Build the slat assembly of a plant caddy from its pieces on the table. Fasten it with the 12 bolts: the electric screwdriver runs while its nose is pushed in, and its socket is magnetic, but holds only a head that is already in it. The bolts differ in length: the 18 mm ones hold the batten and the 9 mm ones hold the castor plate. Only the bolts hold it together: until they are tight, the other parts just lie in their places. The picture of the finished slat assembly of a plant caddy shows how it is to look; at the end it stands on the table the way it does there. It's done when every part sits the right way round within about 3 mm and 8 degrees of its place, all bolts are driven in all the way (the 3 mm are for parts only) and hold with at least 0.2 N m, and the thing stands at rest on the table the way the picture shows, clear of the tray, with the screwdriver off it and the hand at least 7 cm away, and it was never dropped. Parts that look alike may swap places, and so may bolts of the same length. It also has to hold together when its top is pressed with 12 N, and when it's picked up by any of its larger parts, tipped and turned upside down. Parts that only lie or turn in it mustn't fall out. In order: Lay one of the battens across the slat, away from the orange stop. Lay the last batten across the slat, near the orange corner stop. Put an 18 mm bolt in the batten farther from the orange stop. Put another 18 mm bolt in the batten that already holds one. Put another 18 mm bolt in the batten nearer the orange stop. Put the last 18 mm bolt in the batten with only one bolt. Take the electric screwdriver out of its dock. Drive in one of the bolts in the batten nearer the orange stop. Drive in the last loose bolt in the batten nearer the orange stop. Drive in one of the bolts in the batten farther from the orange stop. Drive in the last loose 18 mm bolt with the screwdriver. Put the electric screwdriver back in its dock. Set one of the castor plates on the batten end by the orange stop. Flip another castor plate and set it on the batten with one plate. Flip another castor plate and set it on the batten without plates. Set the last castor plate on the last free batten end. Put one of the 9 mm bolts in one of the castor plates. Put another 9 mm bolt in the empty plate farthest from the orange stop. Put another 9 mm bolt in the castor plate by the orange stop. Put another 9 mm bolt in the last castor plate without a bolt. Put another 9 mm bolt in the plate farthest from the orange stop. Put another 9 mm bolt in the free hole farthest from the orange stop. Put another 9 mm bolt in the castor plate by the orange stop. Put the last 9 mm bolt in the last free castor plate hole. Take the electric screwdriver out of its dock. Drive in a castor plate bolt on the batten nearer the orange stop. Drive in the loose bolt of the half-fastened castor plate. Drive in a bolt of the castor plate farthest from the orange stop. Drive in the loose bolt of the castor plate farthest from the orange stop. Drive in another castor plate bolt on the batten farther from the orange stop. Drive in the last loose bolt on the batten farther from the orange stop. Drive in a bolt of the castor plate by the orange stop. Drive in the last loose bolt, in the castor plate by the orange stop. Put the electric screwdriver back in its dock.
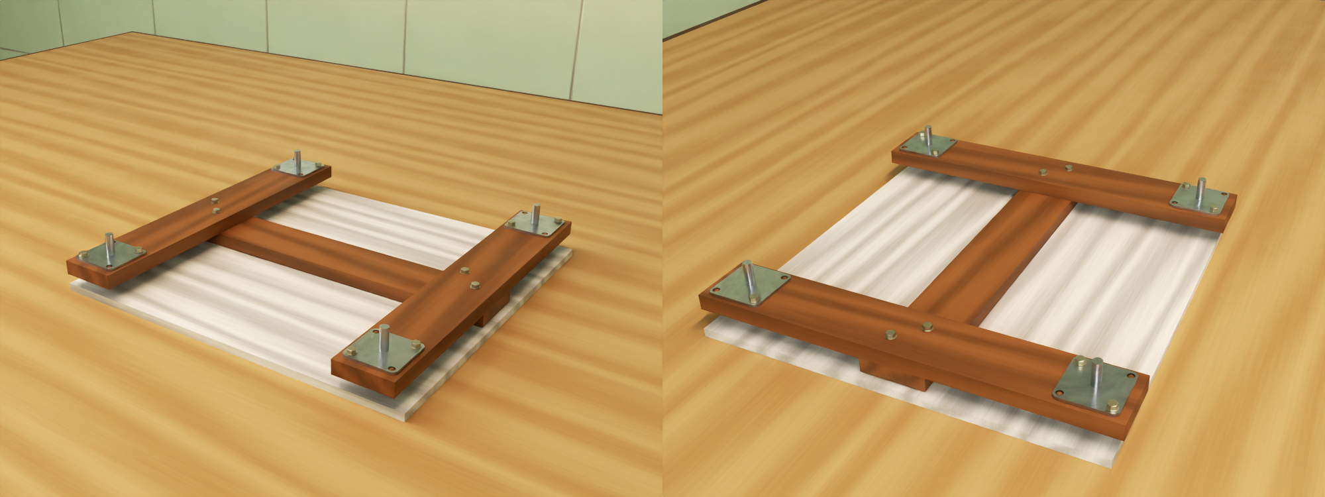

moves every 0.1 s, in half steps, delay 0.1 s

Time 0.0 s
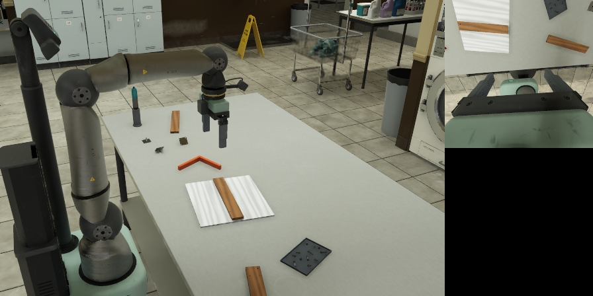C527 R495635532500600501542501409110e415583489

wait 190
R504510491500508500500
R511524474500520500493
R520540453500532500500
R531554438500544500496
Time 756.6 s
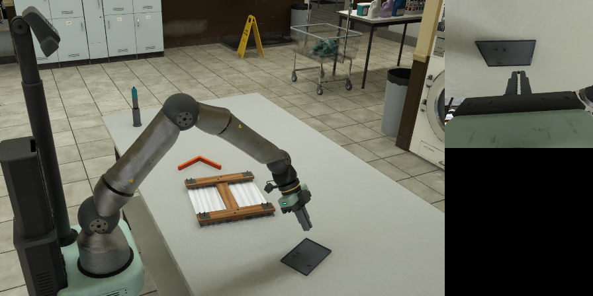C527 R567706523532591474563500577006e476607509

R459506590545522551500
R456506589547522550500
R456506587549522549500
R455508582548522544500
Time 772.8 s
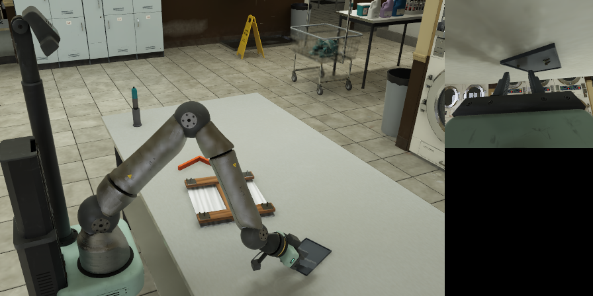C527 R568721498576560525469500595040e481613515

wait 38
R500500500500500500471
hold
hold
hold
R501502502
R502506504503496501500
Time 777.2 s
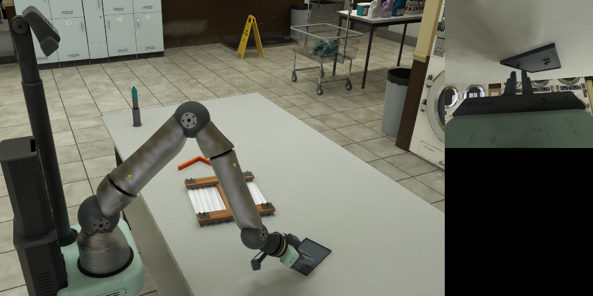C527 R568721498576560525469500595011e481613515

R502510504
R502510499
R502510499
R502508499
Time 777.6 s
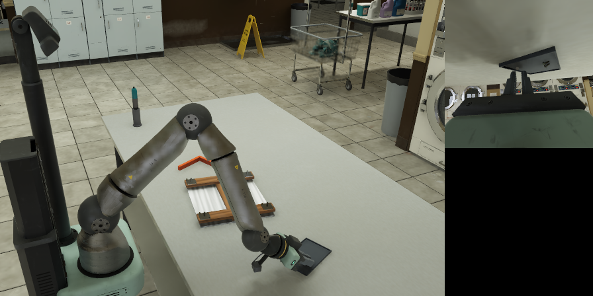C527 R569722499575560527467499594011e482614514

R500504500
R498502501
R498502501
R500504500
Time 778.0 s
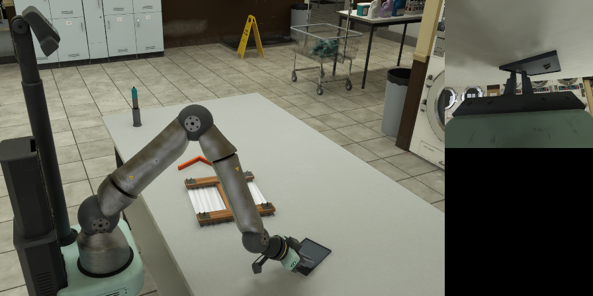C527 R569724499575560527467499594011e483615515

R500504500
R500504500
hold
R500502500
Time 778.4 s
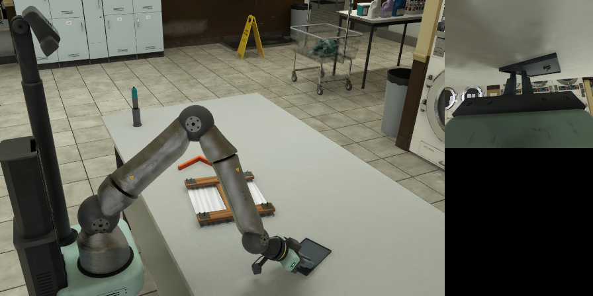C527 R569724499575560527467499594011e483615515

hold
R500500500
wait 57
R498498501
hold
R499500498500500500489
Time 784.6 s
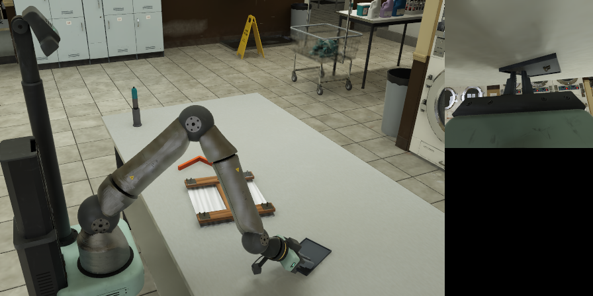C527 R568724499575560527467499594011e483615515

hold
hold
hold
R500498500
R499480503497504504500
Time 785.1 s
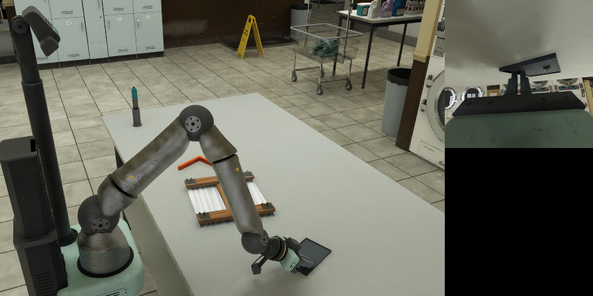C527 R568724499576560527467499594006e483615515

R497454506496510509500
R485430515494524519500
R472420519494536531500
R468440517493532526500
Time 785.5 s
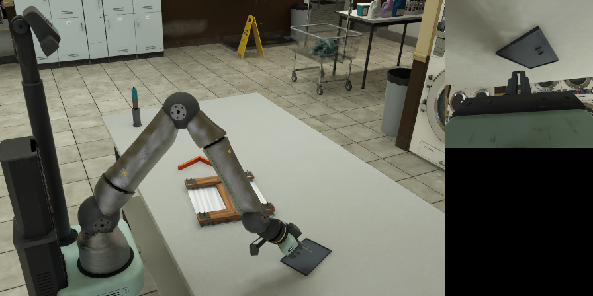C527 R565711502569571512483499599006e468601514

R478472509495520516500
R481496515499514514500e481484481
R481496512499514512500e486490494
R485498515500512509500
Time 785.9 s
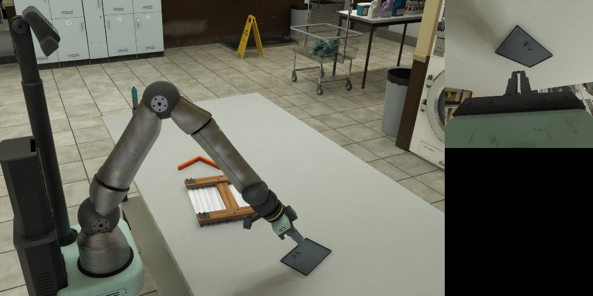C527 R561707504562578503496500600006e462597510

R484498513500512509500
R481498515499514512500e481510576
R480496513499514512500
R471498518502520517500
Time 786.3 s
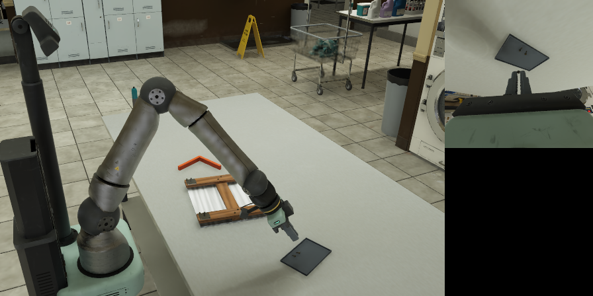C527 R557706507556583497505500600006e458597521

R454502529504530525500
R443500537504538529500e468542610
R433500545508546536500
R421502551515552542500
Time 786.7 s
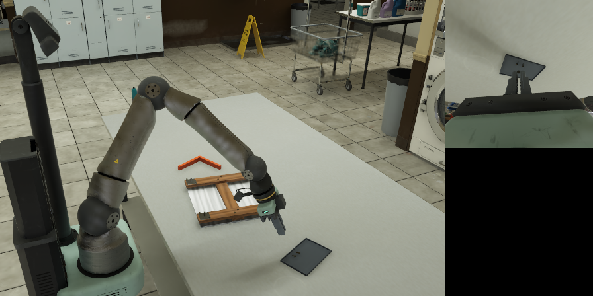C527 R544706515533594488534500594006e450606547

R416502556520554542500
R414502555524556541500
R414504555530556539500
R411502554534556534500
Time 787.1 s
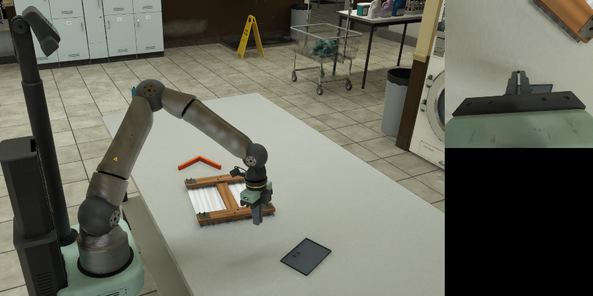C527 R525706527500600498570501572006e447609553

R409502555538556530500
R412502556541554526500e481456451
R414504555543552522500
R416504551542550516500
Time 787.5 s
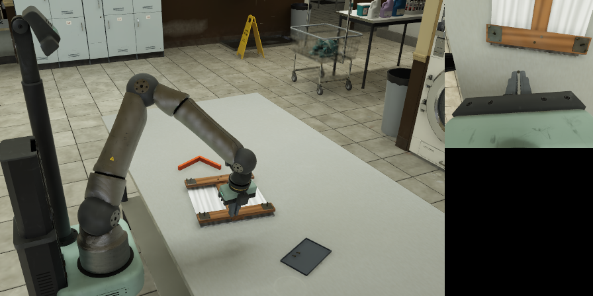C527 R508706538487596526591501542006e443603548

R429510545536544513500
R444518532530536509500
R460530523523528506500
R472538515518520504500
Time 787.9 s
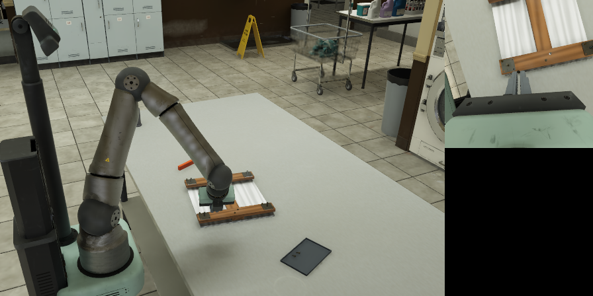C527 R493710547493584554600502510006e438596538

R485536510513514502500
R491526505507510501500
R496514502
hold
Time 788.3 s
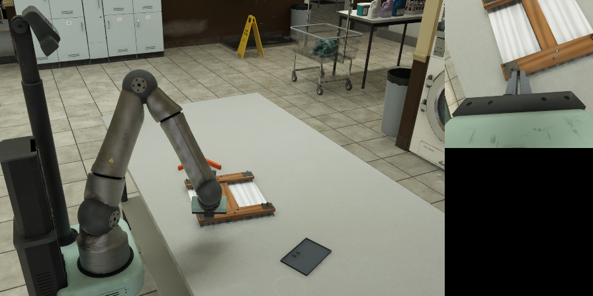C527 R490716548497580560600503502006e443598540

R500502500
hold
hold
hold
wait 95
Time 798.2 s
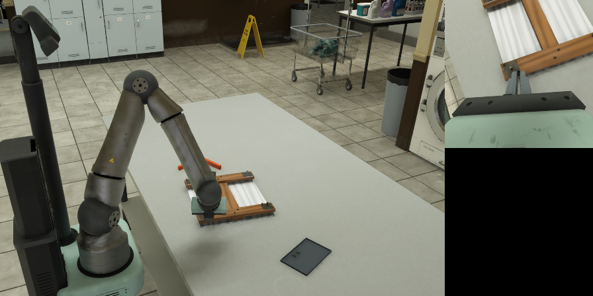C527 R490717548497580560600503502006e443599540

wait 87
R500500500504496498500
R501500502510480493500
R503500501513462486500
R505500502514454484500e540524508
